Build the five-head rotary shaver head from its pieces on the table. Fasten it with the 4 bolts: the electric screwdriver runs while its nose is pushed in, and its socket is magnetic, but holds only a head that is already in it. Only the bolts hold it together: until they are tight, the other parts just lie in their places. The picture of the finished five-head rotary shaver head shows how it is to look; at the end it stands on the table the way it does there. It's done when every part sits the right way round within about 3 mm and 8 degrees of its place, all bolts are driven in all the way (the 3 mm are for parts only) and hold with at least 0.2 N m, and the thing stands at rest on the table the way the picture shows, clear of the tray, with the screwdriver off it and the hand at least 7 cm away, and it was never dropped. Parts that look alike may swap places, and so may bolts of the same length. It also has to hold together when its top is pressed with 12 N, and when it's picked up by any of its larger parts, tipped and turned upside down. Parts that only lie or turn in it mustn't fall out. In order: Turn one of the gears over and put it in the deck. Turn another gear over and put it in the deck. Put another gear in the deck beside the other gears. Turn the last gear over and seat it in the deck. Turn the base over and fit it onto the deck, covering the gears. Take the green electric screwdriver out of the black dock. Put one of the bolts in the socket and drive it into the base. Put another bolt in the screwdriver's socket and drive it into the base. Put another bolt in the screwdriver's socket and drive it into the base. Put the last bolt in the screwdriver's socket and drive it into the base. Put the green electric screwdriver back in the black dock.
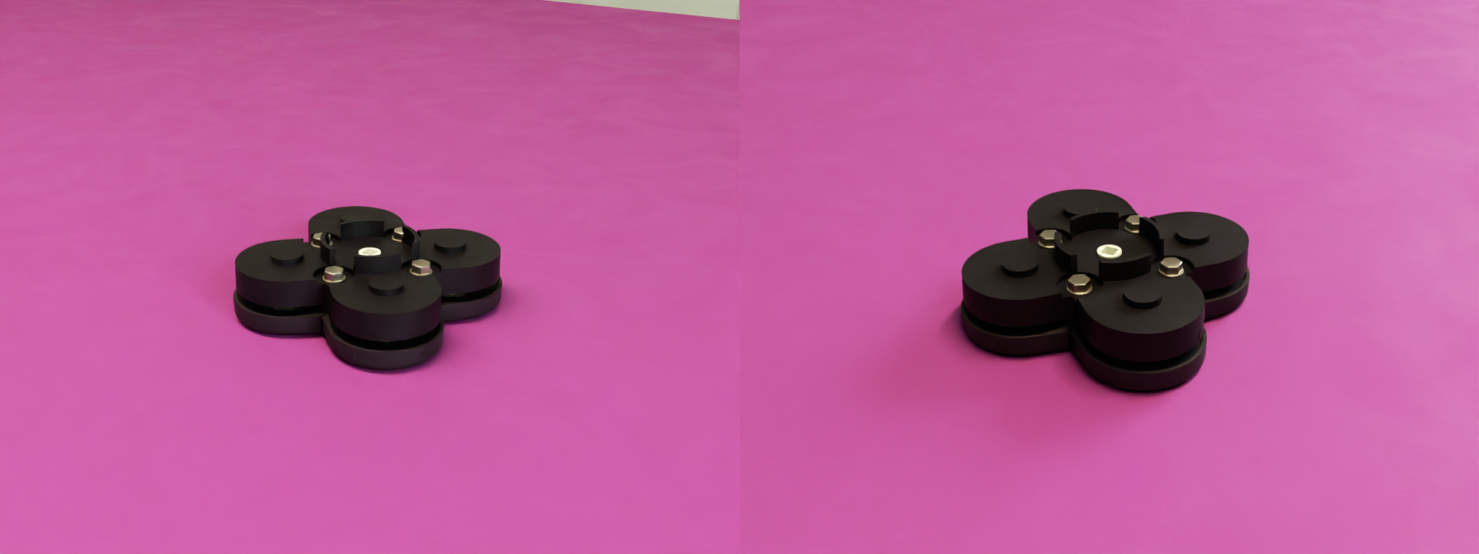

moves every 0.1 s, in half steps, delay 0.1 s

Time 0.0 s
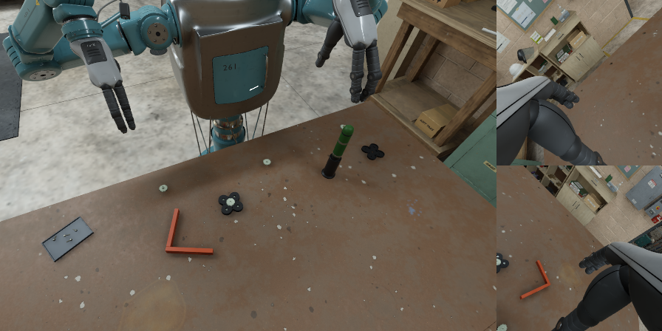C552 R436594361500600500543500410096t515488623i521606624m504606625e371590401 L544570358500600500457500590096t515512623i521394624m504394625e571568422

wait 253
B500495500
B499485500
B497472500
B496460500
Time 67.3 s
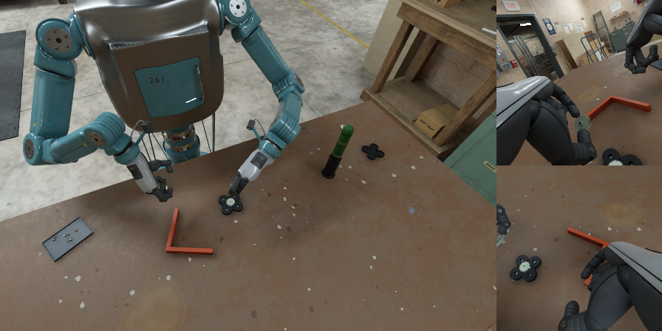C552 R450657357550577540511541409025t516519606i516574608m506544574e360645374 L495658351457589483535534587012t517472607i517435608m506455564e541640448

R479524522474486523500 L506522498512506465500
R479524522474486523500 L506522498512506465500
R479524522474486523500i500501500 L503524498513506466500
R481524521473486524500 L503528498513506466500
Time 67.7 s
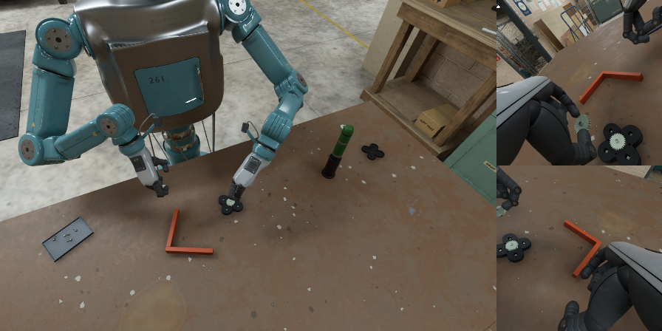C552 R446662361533589530514527405025t516519606i516574608m506544574e360644374 L497663351478597492545518588012t517472607i517435608m506455564e541636442

R479526522473488524500 L504538499509504471500
R479524522474488523500e504498495 L502550499504502485500
R479526522476486522500 L502548499
R479530519478488521500 L500528500
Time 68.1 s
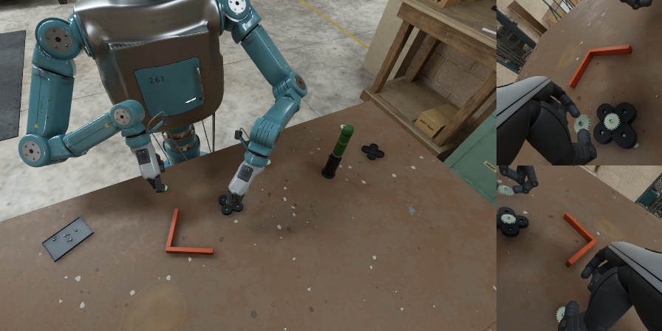C552 R440668365512599511520509403026t516519606i516575608m506544574e360644373 L498672351500600500550500587012t517472607i517435608m506455564e539635437

R484538516483492517500 L500508500500500500500
R490552507
R496550501500498503500
R497528500
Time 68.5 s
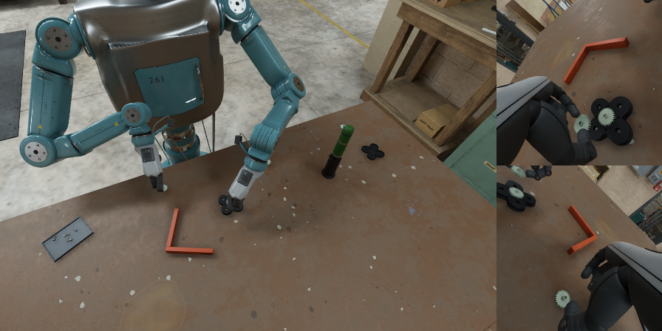C552 R436677368500600500526499404026t516519606i516575608m506544574e359645375 L499676351500600500550500587012t517472607i517435608m506455564e538636437

hold
hold
hold
hold
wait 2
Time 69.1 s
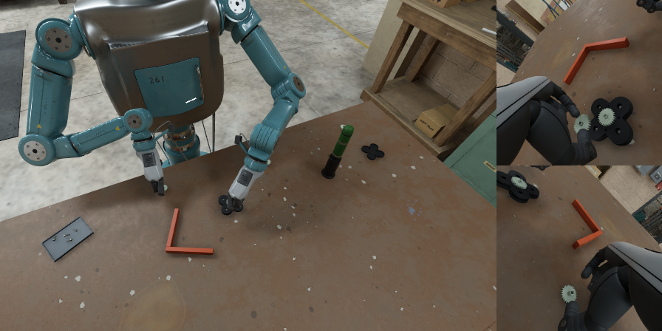C552 R436680368500600500527500404026t516519606i516575608m506544574e358646376 L499676351500600500550500587012t517472607i517435608m506455564e538636437

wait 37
L500502500
L497512500
L494522499501498502500
L496526498
L497520500501498502500
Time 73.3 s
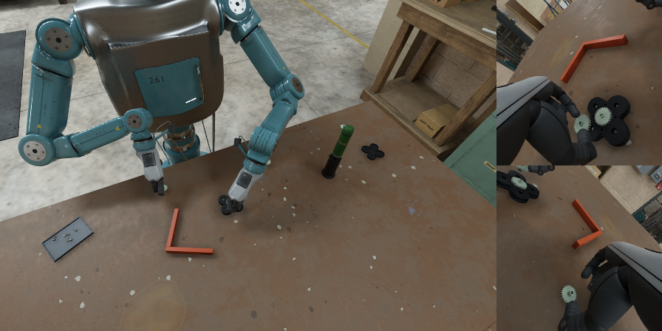C552 R436680368500600500527500404026t516519606i516575608m506544574e358646376 L498679351499600500549500587012t517472607i517435608m506455564e538637438

L500512500
L500504500
hold
hold
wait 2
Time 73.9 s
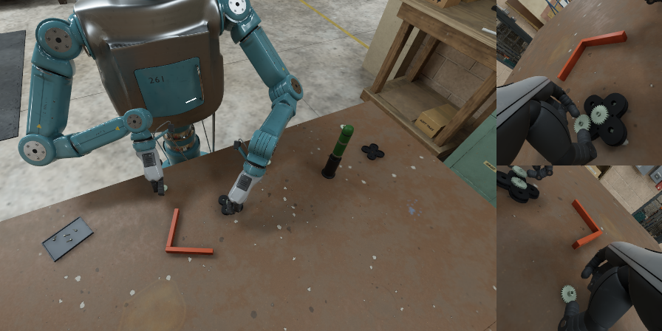C552 R436680368500600500527500404026t516519606i516575608m506544574e358646376 L498681351499600501549500587012t517472607i517435608m506455564e537638438

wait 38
Lt501496498i501504498
Lt501495498i501505498m500500499
L500500503t501494498
Li501506498
hold
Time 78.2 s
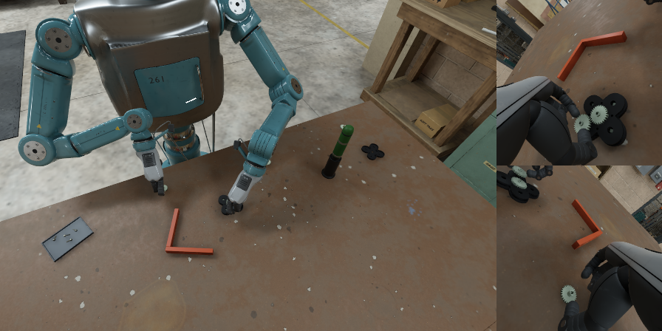C552 R436680368500600500527500404026t516519606i516575608m506544574e358646376 L498681351499600501549500587012t517472607i518435608m506455564e537638438

Lm500500499
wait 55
L500498500500502500500
L502498499500504500500
L502500499
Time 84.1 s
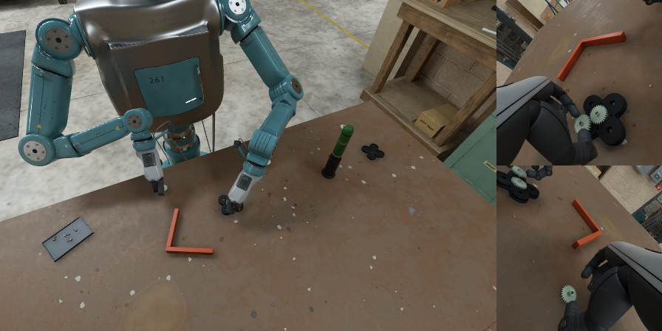C552 R436680368500600500527500404026t516519606i516575608m506544574e358646376 L498681351499600501549500587012t517472607i518435608m506455563e537638438

L500502500
L500504500
hold
L500502500
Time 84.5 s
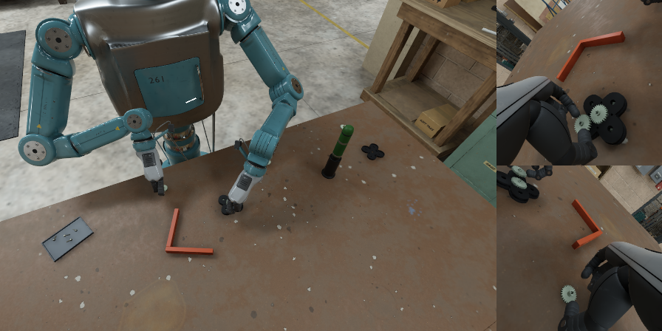C552 R436680368500600500527500404026t516519606i516575608m506544574e358646376 L498681351499600501550500586012t517472607i518435608m506455563e537638438

L500502500
hold
L500502500
L500504500
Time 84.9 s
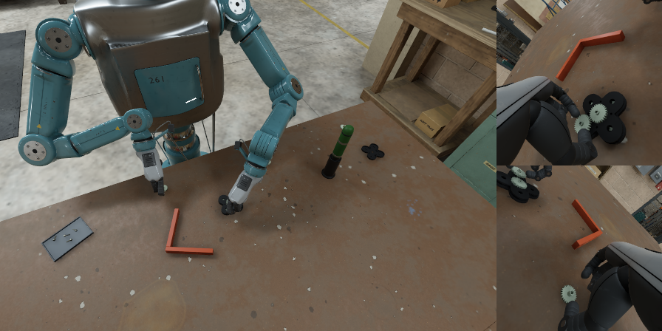C552 R436680368500600500527500404026t516519606i516575608m506544574e358646376 L498681351499600501550500586012t517472607i518435608m506455563e537638438

hold
L500502500
L500502500
L500502500499498498500
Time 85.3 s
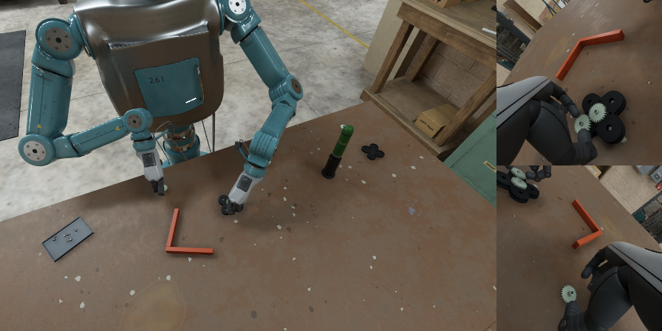C552 R436680368500600500527500404026t516519606i516575608m506544574e358646376 L498682351499600501550500586012t517472607i518435608m506455563e537638438

L500502500499496498500
L500502500500500500500
L500500500500506500500
hold
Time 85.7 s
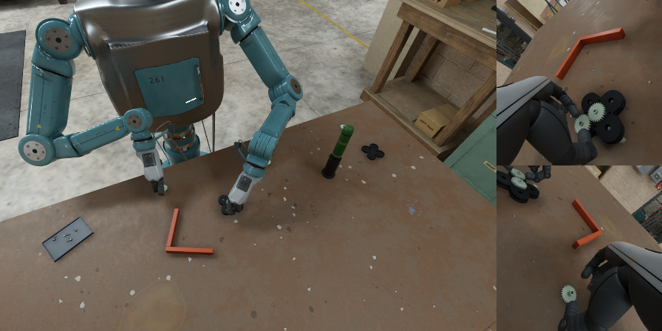C552 R436680368500600500527500404026t516519606i516575608m506544574e358646376 L498683351499600500549500587012t517472607i518435608m506455563e536638438

L500500500500500500500
L500502500
hold
hold
